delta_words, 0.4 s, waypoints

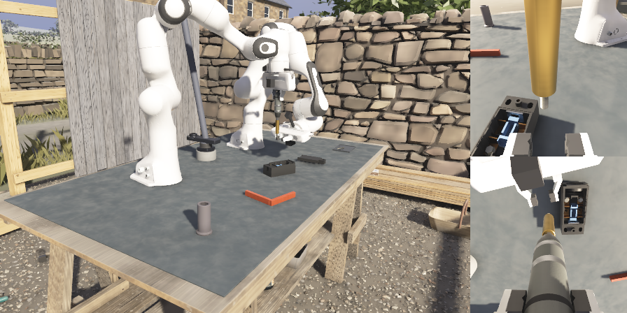R 192 161 1583, 2 100 -1, 48 -2 -87, 31. L 218 352 1605, -73 19 -65, -66 1 75, 24. Camera 490, 0 27 96, 100 -2 0

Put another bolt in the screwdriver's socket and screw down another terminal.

R right 9 down 36 near 65 tipleft 1 close 31 L right 50 down 34 near 17 tipaway 5 cw 6 tipright 6 open 47
